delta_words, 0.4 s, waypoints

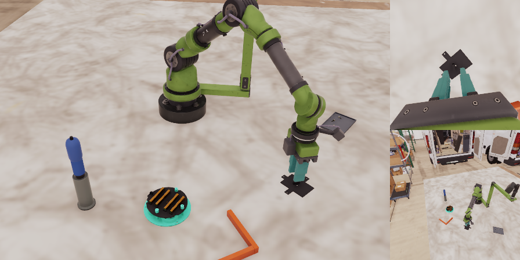R 277 739 816, 0 100 0, 18 0 -98, 27. Camera 787, 0 59 81, 100 0 0

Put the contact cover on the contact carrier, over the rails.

R right 5 down 11 away 2 ccw 1
